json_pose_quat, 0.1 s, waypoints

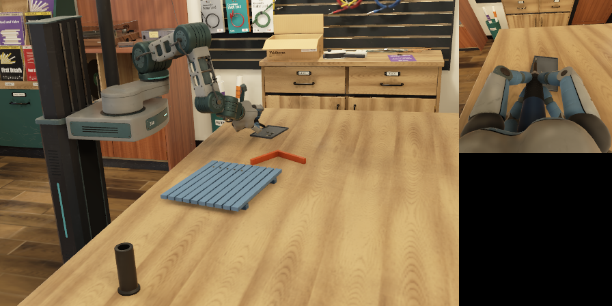R 452 275 839, 8 90 -42, 67 -37 -65, 24, tips 0 -22 155, 19 0 155, 0 21 155, -21 0 155. Base. Camera 994 -1666 1400, -30 90 -32, 95 30 -5
{"arm": {"position": [0.452, 0.275, 0.839], "rotation": [0.487, -0.795, -0.281, -0.225], "gripper": 0.024, "thumb": [0.000, -0.022, 0.155], "index": [0.019, 0.000, 0.155], "middle": [0.000, 0.021, 0.155], "ring": [-0.021, 0.000, 0.155]}, "base": [0.000, 0.000, 0.000]}

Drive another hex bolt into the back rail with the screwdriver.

{"arm": {"position": [0.452, 0.274, 0.836], "rotation": [0.492, -0.790, -0.285, -0.230], "gripper": 0.010, "thumb": [-0.001, -0.001, 0.144], "index": [-0.006, -0.002, 0.141], "middle": [-0.007, -0.011, 0.134], "ring": [0.012, -0.001, 0.133]}}
